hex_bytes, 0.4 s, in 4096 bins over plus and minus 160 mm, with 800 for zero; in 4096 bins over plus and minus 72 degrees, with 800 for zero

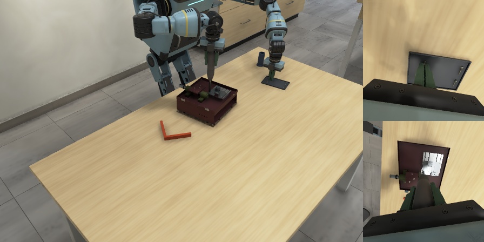R 143 731 1381, 0 100 -1, 96 0 -27, 36. L 544 993 1671, 0 100 0, 80 0 -60, 2. Base. Camera 1768, 0 62 78, 100 0 0

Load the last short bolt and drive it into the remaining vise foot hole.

801802806800800800FFF800800800800800800FFF800800800
